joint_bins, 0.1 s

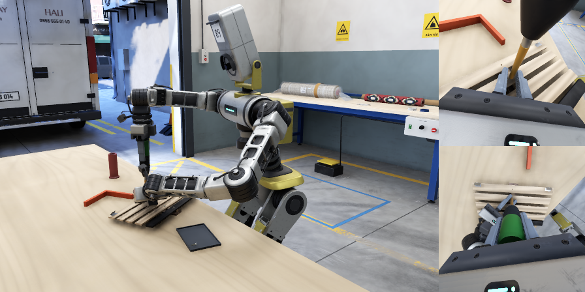R joints 97 11 -87 83 97 -95 102, 449 7 960, 0 0 -100, -50 -87 0, 37. L joints 51 37 -71 89 109 -46 116, 449 10 795, 0 -84 -55, -100 0 0, 18. Torso joints 350. Base. Camera 666 1271 1306, -36 -90 -24, -93 37 -1

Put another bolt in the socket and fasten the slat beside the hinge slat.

128 128 128 128 128 128 128 0 128 128 128 128 128 128 128 41 128 128 128 128
